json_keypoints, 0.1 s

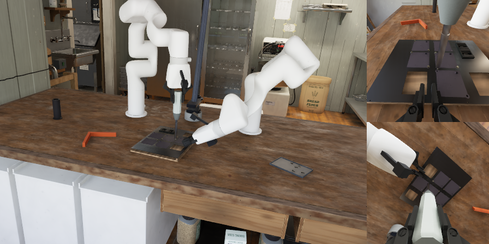R 391 12 233, -1 1 -100, 54 -84 -1, 34. L 420 81 45, -6 -83 -55, -100 7 1, 12. Camera 1652 373 604, -91 -24 -35, -27 96 5
{"right": {"points": [392.4, 11.1, 353.3, 377.0, 34.8, 233.6, 406.0, -10.5, 233.0]}, "left": {"points": [427.9, 181.4, 110.8, 404.1, 82.4, 45.2, 436.1, 80.1, 45.0]}}

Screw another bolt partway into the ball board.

{"right": {"points": [392.7, 11.1, 350.1, 386.4, 20.5, 230.2, 397.2, 3.7, 230.0]}, "left": {"points": [427.5, 180.9, 111.3, 403.7, 82.0, 45.6, 435.6, 79.6, 45.4]}}
